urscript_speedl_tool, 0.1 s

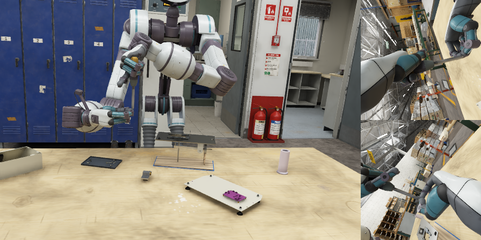R -163 278 1216, 93 -14 34, 36 6 -93, 0, tips 24 51 133, 28 65 135, 9 56 79. L -119 133 1171, 62 41 -66, 71 5 70, 0, tips 85 -118 98, 31 -41 86, 8 -44 69. Base. Camera 532, 2 24 97, 100 -6 0

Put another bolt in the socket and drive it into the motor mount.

speedl(in_tool([0.005, -0.005, 0.000, 0.00, 0.00, 0.00]), a=5) # right
rq_move(255) # right
set_thumb([0.000, 0.000, 0.000]) # right
set_index([0.000, 0.000, 0.000]) # right
set_middle([0.000, 0.000, 0.000]) # right
speedl(in_tool([0.000, 0.000, 0.000, 0.00, 0.00, 0.00]), a=5) # left
rq_move(255) # left
set_thumb([0.000, 0.000, 0.000]) # left
set_index([0.000, 0.000, 0.000]) # left
set_middle([0.000, 0.000, 0.000]) # left
set_base([0.000, 0.000, 0.00])
